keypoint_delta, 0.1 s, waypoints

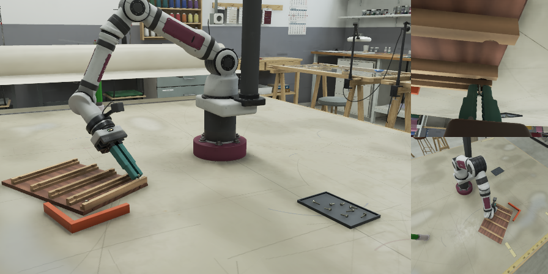R -175 346 924, 61 67 -41, 55 0 83, 6. Camera 379, 0 26 97, 100 0 0

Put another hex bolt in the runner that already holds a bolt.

R500499501503500505497500495
